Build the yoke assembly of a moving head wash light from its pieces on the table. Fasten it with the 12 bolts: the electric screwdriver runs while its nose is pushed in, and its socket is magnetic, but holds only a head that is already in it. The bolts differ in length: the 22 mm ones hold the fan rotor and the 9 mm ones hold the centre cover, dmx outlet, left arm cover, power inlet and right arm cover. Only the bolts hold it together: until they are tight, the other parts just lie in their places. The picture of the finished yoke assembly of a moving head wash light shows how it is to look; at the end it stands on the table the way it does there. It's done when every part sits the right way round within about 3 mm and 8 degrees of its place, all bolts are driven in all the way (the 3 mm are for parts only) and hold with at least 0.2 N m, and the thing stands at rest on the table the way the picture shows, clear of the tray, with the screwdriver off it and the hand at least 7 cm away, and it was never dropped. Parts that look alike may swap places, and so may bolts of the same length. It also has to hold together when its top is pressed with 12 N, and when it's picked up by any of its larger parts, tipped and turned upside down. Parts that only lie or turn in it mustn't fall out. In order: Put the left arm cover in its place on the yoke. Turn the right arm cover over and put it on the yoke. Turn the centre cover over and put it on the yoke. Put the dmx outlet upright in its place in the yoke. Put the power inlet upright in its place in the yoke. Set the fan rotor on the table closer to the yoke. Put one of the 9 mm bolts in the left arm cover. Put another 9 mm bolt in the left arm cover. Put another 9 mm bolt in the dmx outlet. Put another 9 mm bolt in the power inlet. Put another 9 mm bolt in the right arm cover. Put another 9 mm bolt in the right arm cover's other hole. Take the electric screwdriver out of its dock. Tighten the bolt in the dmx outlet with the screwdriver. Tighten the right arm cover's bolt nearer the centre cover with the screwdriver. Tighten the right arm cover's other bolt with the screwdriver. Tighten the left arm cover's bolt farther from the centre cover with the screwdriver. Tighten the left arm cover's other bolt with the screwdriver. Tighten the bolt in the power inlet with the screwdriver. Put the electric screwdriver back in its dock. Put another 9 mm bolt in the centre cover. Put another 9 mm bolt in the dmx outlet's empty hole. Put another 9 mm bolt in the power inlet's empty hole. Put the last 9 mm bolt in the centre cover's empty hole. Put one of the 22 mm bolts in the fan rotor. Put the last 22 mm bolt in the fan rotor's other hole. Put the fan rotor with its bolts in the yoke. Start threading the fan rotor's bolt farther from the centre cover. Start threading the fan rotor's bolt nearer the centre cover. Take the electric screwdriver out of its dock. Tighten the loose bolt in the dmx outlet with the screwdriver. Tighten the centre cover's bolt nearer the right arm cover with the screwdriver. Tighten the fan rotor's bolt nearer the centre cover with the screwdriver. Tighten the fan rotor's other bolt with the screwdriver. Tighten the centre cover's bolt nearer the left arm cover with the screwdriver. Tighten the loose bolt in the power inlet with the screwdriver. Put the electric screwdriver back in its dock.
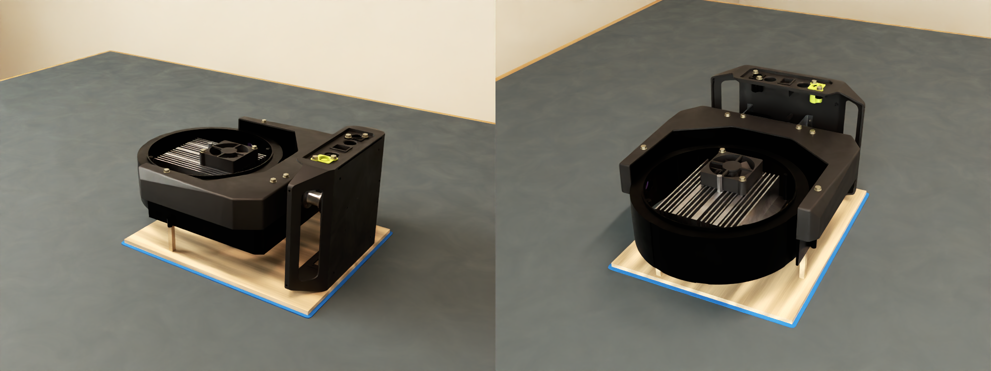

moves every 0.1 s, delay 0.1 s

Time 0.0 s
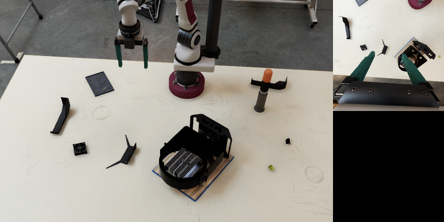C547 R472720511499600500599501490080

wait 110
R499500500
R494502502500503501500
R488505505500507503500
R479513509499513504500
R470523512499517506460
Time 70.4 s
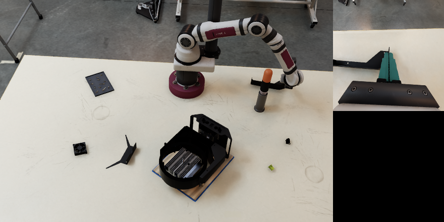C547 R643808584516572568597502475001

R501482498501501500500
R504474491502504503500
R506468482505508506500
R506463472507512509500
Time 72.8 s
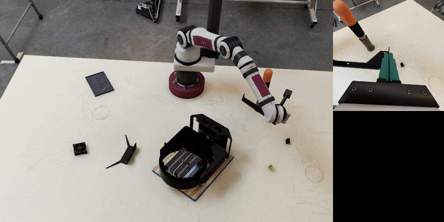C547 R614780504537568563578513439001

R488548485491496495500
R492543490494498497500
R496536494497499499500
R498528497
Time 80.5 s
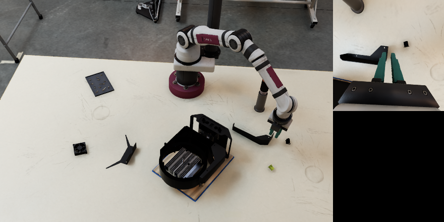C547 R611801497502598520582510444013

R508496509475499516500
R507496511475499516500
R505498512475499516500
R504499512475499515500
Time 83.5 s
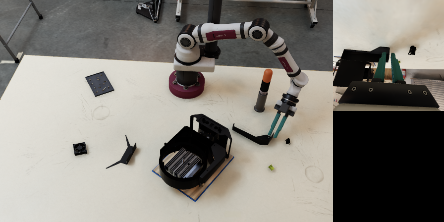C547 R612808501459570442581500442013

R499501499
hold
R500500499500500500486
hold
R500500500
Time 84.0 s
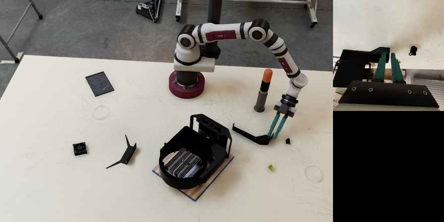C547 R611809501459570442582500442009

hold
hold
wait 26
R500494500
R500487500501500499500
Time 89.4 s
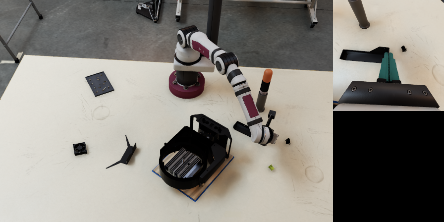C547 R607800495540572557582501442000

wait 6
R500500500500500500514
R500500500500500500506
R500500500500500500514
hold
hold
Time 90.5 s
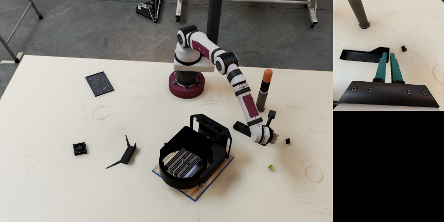C547 R607800495539572557582501442012

hold
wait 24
R500500500499500501500
R500500499496500503500
R499500499492500506500
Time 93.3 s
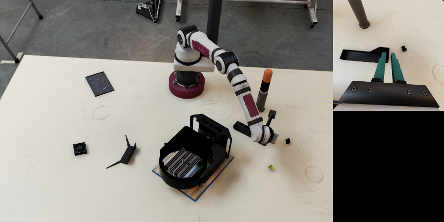C547 R607800495539573556582501442014

R499500499488500508500
R499500499486500509500
R499499499486500510500
R499499499486500511500
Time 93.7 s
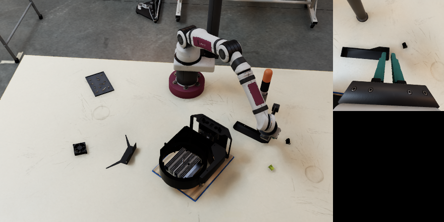C547 R607800495530586542582500442014

R499500499486500511500
R499500499486500511500
R499500499486500510500
R499500500486500510500
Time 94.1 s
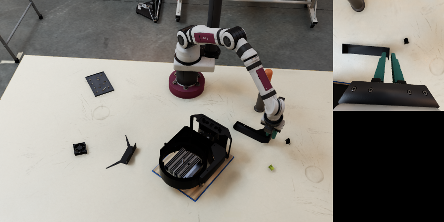C547 R607800495517595526581501442014

R499500500486500510500
R500500500486500510500
R500500499486500510500
R499501499486500511500
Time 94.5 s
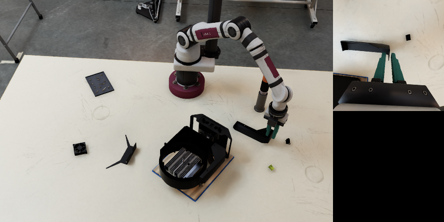C547 R607800495502600503581500442014

R499501500486500511500
R499500500487500509500
R499500499490500507500
R500500499492500506500
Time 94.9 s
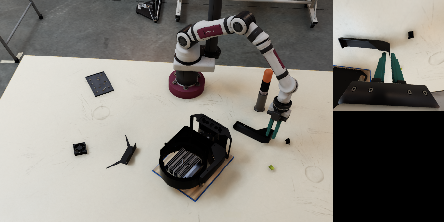C547 R607800495488598483581500442014

hold
R500500500
hold
hold
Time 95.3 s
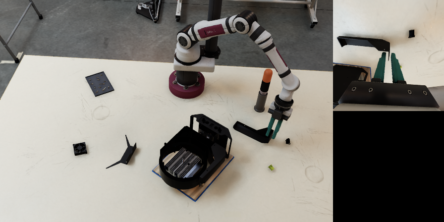C547 R607800495484596478581500442014

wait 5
R500500500500500500486
hold
hold
hold
hold
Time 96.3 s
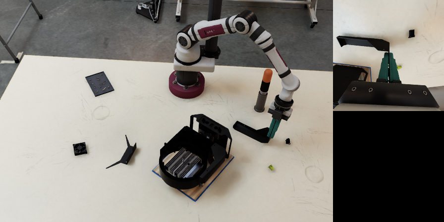C547 R607800495484596478581500442001

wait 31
R500494500
R500486500
R499476500500501500500
R497468499501503499500
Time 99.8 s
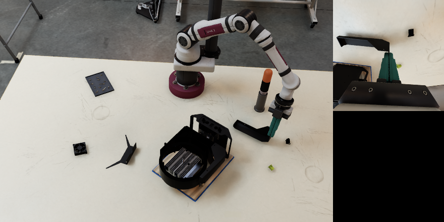C547 R607798495484596478581500442001

R492460499504508497500
R487454499508513495500
R486454502513517493500
R486457505516519491500
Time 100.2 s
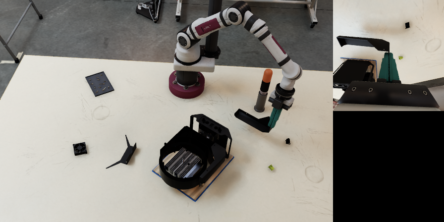C547 R604781494487598485574500433001

R489461508518519488500
R494465510519518486500
R499469512520516484500
R503472513521514483500
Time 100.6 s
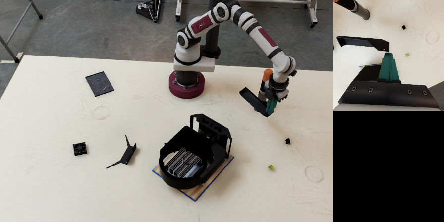C547 R599764497503599511555508417001

R508474513521511482500
R511477513521510481500
R515481513520509479500
R518486513520508478500
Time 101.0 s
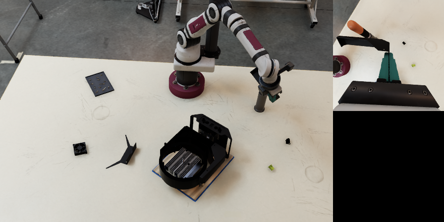C547 R601753502532588537543521412001

R523494512519507477500
R527503511517507477500
R531515512514507477500
R535526512511507478500
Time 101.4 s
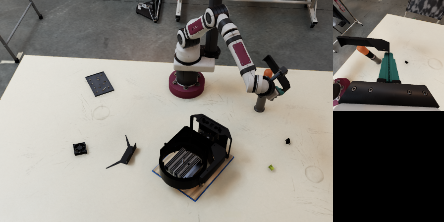C547 R610751507561560552542531415001

R535535510507507482500
R533541508502508487500
R531545506498508490500
R529547504495508492500
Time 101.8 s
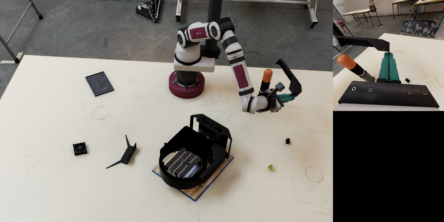C547 R624765512578536550542529414001

R527547500492508494500
R526549497490509496500
R523550493489509497500
R520551490488508497500
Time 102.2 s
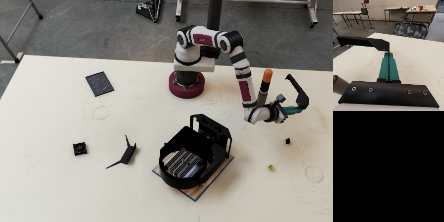C547 R636784512587532538535516408001

R515546490489506498500
R510540491492505499500
R505532495
R501524498
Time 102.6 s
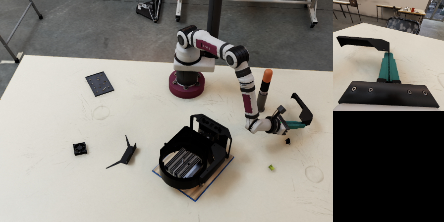C547 R642801509591532527528503404001

R500517499
R500510499
R500505500
hold
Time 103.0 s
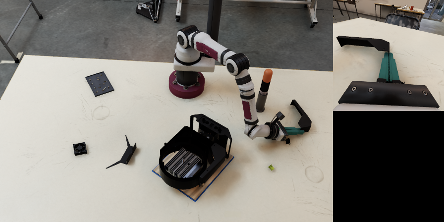C547 R643810508591533525526501404001

R500501500
hold
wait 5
R500500500500500500514
R500500500500500500506
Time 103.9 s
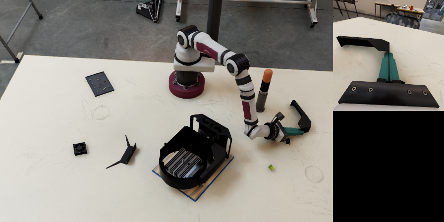C547 R643811508591533525526501403001

R500500500500500500513
hold
hold
hold
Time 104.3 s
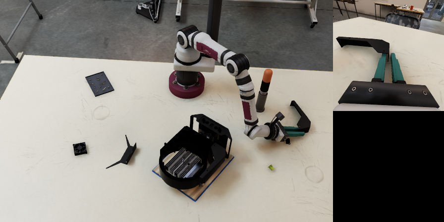C547 R643811508591533525526501403013

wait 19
R496500499
R488500497
R483499496498499500500
R483497498495496500500
R490492502487490500500
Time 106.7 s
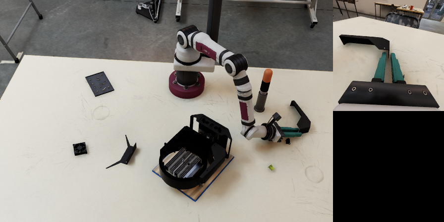C547 R638811506591533525526500404013

R500487509477482500500
R507484513470476499500
R508485514467474498500
R506486514467473498500
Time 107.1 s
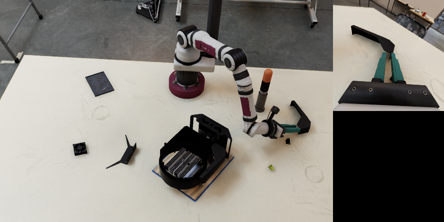C547 R638805509584541534547472417013

R505488512467473498500
R504490510468472497540
R502491509469472497540
R501492507469471497540
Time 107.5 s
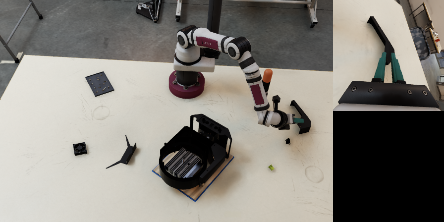C547 R640799515571557541570439464013

R500493506470471497540
R499494505470470497540
R499495503471469497529
R498497502472468498500
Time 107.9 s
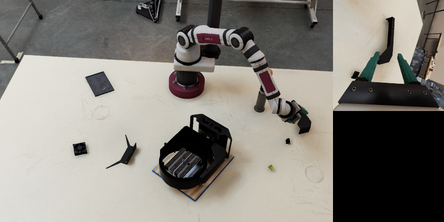C547 R640796518557572539569432526061

R497497501473467498500
R496498500474467499500
R497498499475466499500
R496500498475465500500
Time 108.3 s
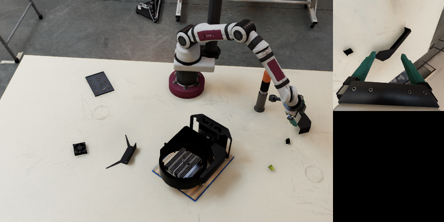C547 R639795520542585532540451577075

R496500498476465501500
R496500499478464502500
R497501498479463503500
R498501497479463504500
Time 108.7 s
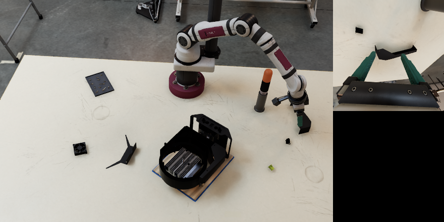C547 R637795519529594519492483598075

R499502497480463504500
R500502498481462505500
R501502498482462506500
R503501498482462507500
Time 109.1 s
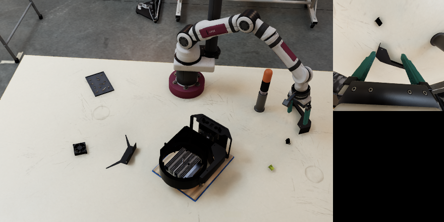C547 R636796518518598505446506584075

R505501500483462508500
R507501501483462509500
R510501501484461510500
R513501503484462510500
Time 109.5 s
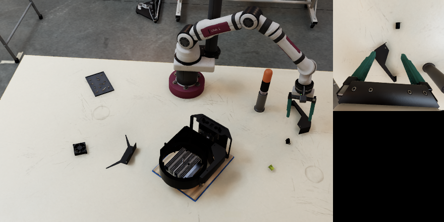C547 R638796517509598485406514531075

R516502504485464509500
R515506503488472506500
R509511499494486503500
R504510497498496501500
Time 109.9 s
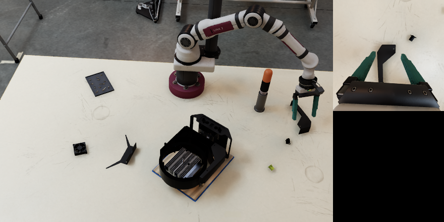C547 R643797518508595470402503482075

R501506497
hold
hold
hold
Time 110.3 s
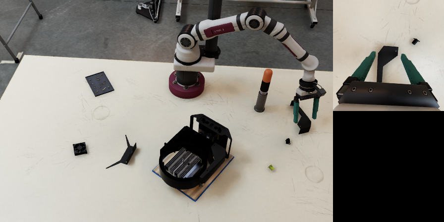C547 R645800517509594467403500475075

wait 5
R500502500
R501505499501499500500
R502508498
R502508497
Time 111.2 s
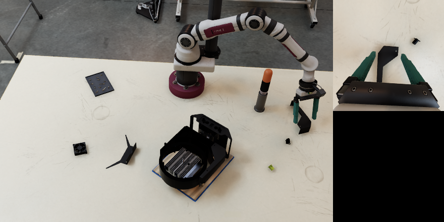C547 R645801517509594468403501475075

R501506498
R500505499
R500503499
hold
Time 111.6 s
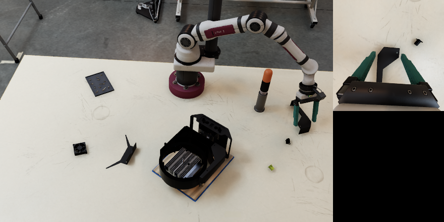C547 R645804516509594468403501474075

R501501500
R500501500500500500460
R500500500500500500460
R500499500500500500460
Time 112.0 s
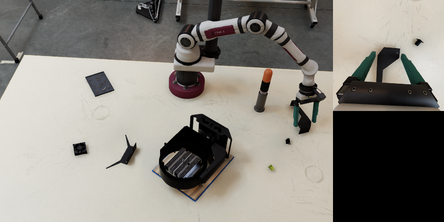C547 R645805516509594468403501474075

R500500500500500500460
R500500500500500500490
R500500500500500500490
R500500500500500500490
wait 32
R500494500
R500487500
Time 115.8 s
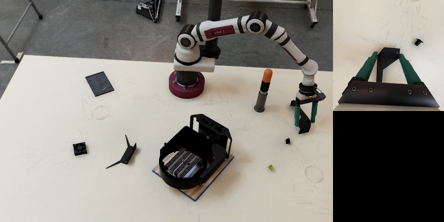C547 R645805516509594468403501474064

R492482499501506500500
R482480497503514500500
R473481495505522500500
R467482494506527500500
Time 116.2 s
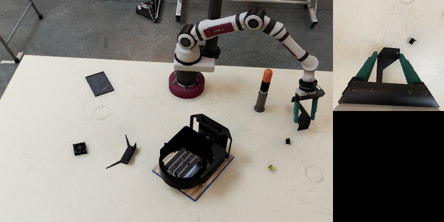C547 R642798516507595469401502483064

R465483493506529500500
R464484492506530500500
R465484492505530500500
R466484492505529500500
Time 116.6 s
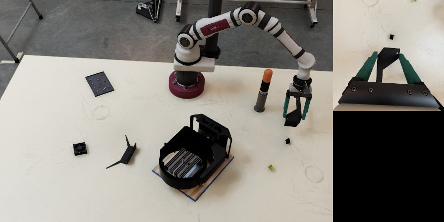C547 R630791513499597475402503519064

R466484492504530500500
R466484491504530500500
R467484491503530500500
R468484491503530500500
